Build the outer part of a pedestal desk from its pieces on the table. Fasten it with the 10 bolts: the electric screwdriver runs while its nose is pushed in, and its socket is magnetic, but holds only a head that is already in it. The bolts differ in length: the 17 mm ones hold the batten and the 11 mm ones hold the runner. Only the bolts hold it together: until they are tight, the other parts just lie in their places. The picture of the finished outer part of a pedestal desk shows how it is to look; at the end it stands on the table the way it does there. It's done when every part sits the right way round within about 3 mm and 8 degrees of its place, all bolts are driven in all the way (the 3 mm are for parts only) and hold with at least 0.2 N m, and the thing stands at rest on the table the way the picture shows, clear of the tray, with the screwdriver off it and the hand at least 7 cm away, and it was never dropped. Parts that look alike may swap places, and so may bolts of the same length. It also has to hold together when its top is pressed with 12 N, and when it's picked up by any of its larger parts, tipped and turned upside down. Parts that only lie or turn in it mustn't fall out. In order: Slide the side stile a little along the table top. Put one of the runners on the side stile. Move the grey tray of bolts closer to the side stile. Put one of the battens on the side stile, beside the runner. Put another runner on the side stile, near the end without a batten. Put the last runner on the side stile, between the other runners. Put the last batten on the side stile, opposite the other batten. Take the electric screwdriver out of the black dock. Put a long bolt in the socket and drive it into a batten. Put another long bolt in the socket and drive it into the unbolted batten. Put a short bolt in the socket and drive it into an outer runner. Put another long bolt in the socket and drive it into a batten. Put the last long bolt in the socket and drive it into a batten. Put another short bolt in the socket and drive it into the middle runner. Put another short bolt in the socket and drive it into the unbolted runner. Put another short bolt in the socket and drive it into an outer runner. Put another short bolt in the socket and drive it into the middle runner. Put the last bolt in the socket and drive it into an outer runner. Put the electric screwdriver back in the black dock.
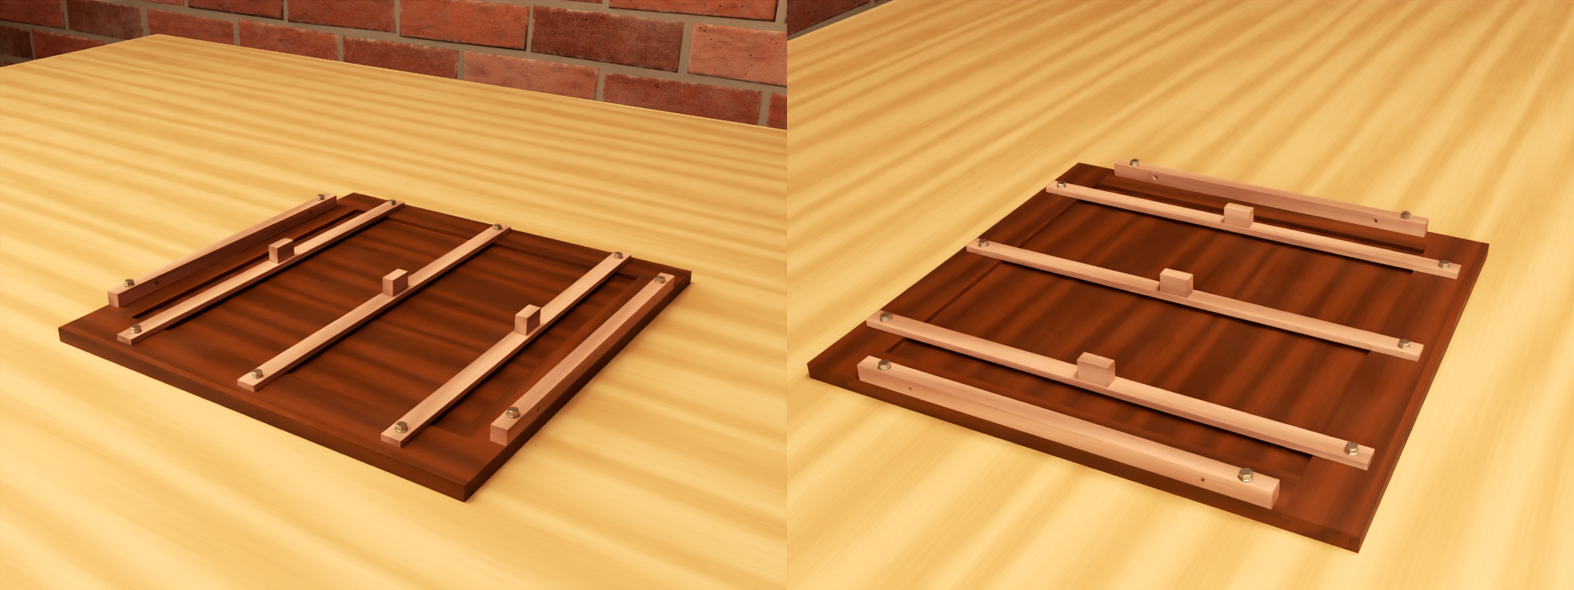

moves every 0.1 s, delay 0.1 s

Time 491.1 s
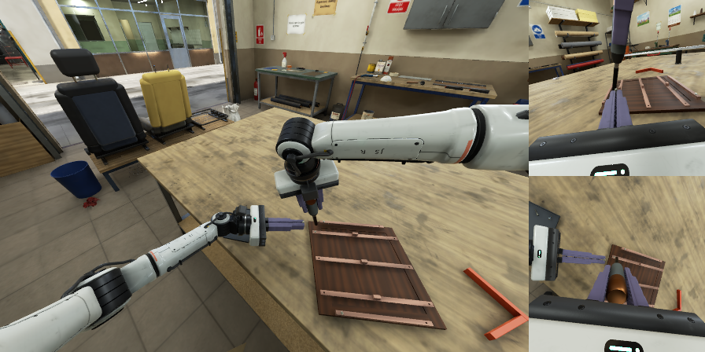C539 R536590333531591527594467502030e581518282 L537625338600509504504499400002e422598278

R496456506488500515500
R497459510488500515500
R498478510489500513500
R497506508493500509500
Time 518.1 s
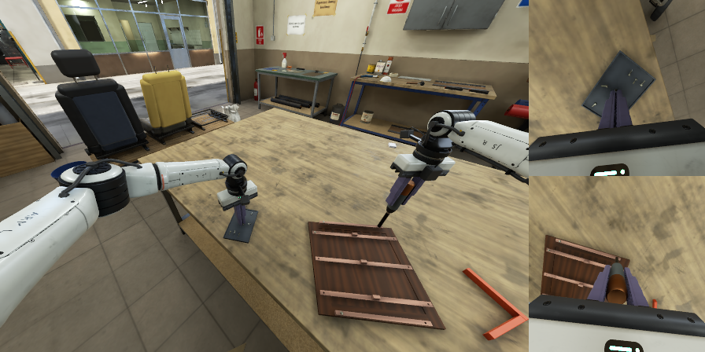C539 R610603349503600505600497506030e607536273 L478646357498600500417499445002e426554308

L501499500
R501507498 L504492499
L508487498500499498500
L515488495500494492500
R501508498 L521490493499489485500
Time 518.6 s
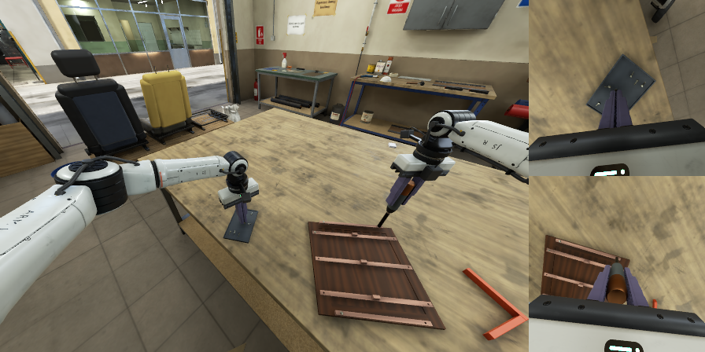C539 R610603349502600505600497506030e607536273 L480642356501600501418501443002e425553308

L524493492498485479500
L526494492497484475500
L528494493496484474500
L530494492494484474500
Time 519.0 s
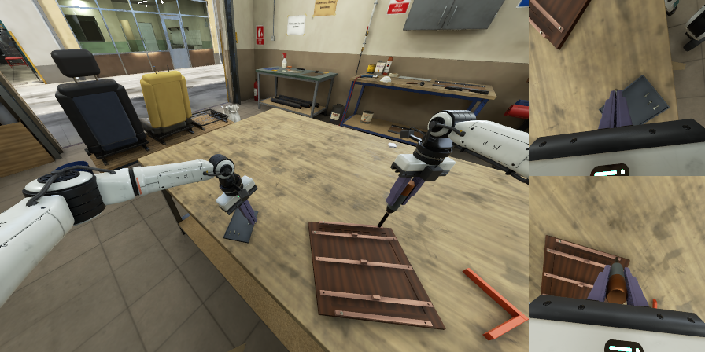C539 R610603349502600505600497506030e607536273 L492639352533594502437523426002e415556304

L532493491492485474500
L532492491491486474500
L532492491490487474500
L530493491489488474500
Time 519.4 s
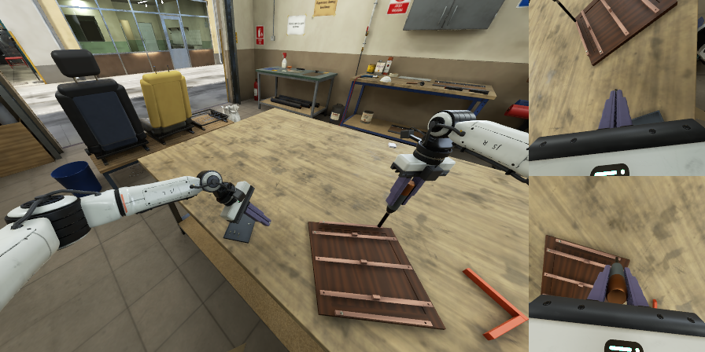C539 R610603349502600505600497506030e607536273 L507636347566575503467532411002e407565297

L530493490487489474500
L530492490486490474500
L529492490486492474500
L528492490485494474500
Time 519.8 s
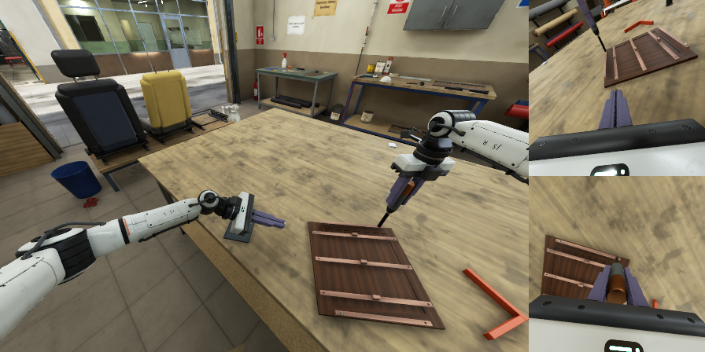C539 R610603349502600505600497506030e607536273 L522632342590544503493521402002e407579289

L526490491484495474500
L523490493486496477500
L519493496492498487500
L515496498
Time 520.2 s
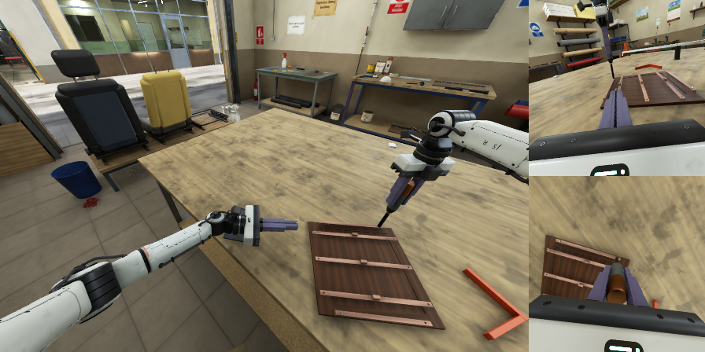C539 R610603349502600505600497506030e607536273 L532627338599512504503501400002e418595280

L511498500500500500500
L507499501
L504500501
hold
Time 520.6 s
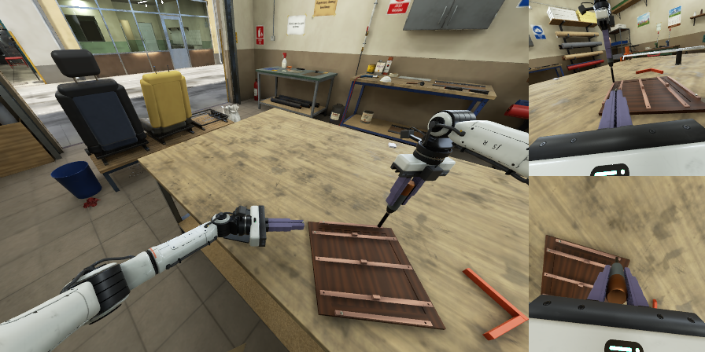C539 R610603349502600505600497506030e607536273 L537625338600509504504499400002e421597280

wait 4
R501507498
R501504499500500500500
R500501499
R500499500
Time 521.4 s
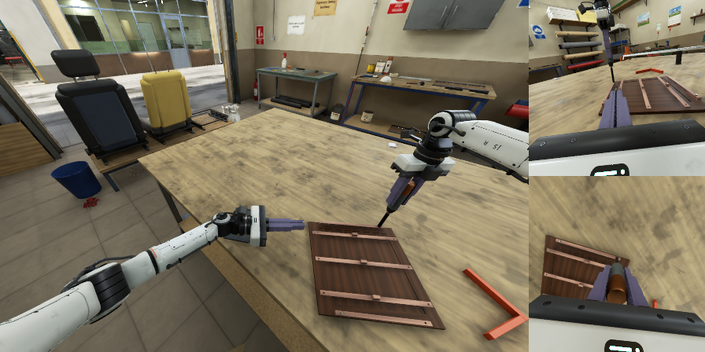C539 R610603349502600505600497506030e608536272 L538625338600509504504499400002e421597280

R498499500500500498500
R494500499500500495500
R490500499501500491500
R488501498501500489500
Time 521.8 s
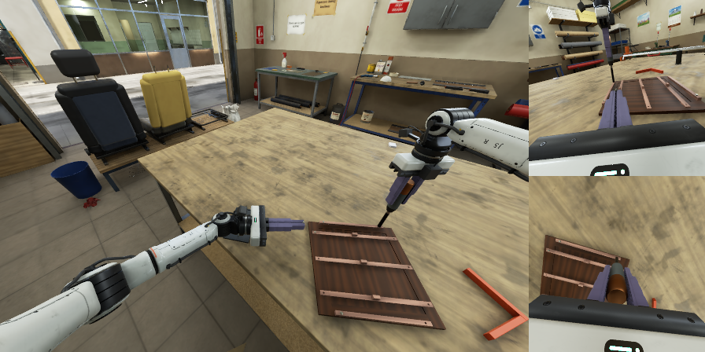C539 R608602348506600505600493506030e608534272 L537625338600509504504499400002e421597280

R487501498502500488500
R486502498502500487500
R485503498501500487500
R486504499501500486500e486494510
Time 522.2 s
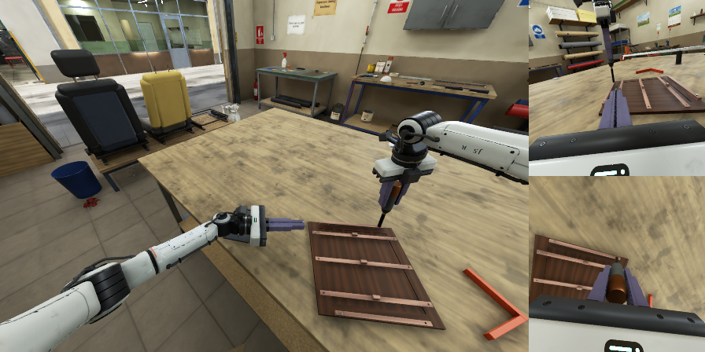C539 R602603347525596508597475506030e607532272 L537625338600509504504499400002e421597280

R487504499501500487500 Le498500501
R490504498501500490500e486498508
R492502498501500492500
R496499499 L500499500
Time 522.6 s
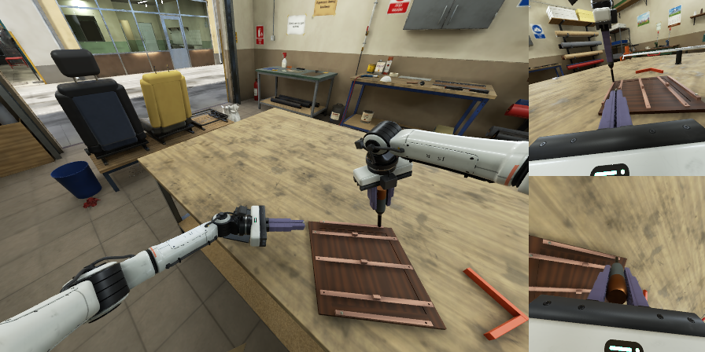C539 R595603347543590510590456505030e601529276 L538625338600509504504499400002e420596280

R498494499500501498500
R499490499
R497487500
R496485501
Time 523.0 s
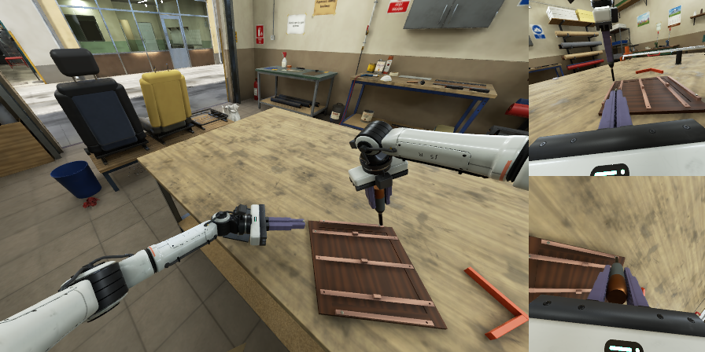C539 R594601346547588510588452504030e599528277 L537624338600509504504499400002e420596280

R488482500500500502500
R474479497499500505500
R462479495499499508500
R456480495499500510500
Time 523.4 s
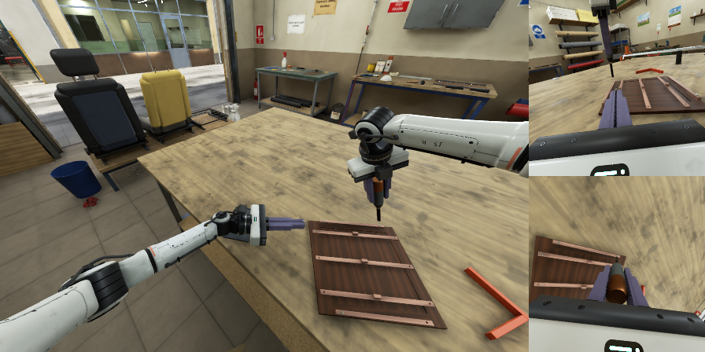C539 R588594346543590510590456505030e598524277 L537624338600509504504499400002e420596280

R454483494498500511500
R453484495498500511500
R452483495498500511500
R451481494498500511500
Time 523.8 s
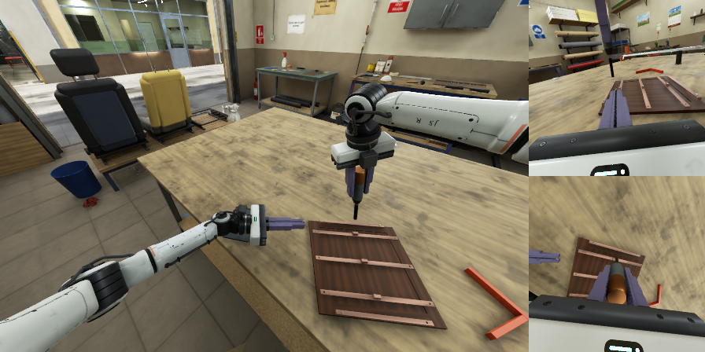C539 R568586343528596508596471506030e594521278 L537624338600509504504499400002e420596280

R451481493498500510500
R451482493499500510500
R454485494499500510500
R462490495499500509500
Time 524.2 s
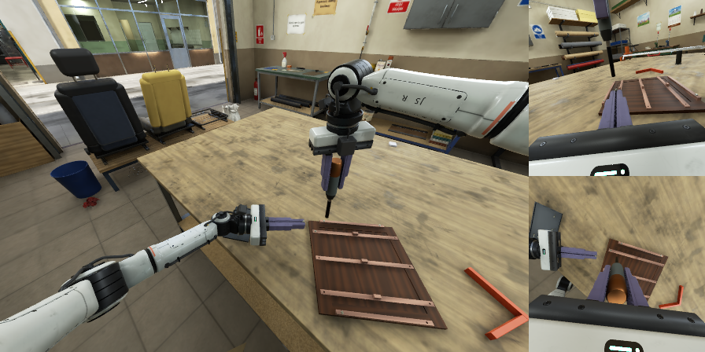C539 R547578340513599505599487506030e587519281 L538624338600509504504499400002e420596280

R473497496499500507500
R487503498
R497505499
hold
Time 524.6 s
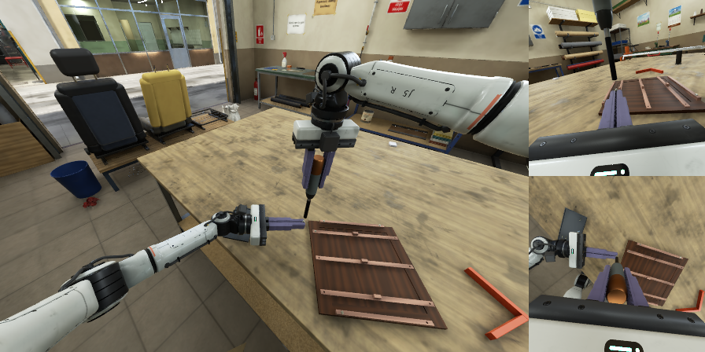C539 R535576339503600504600497506030e584520282 L537624338600509504504499400002e420596280

hold
R500499500
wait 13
L500499499
L501497499
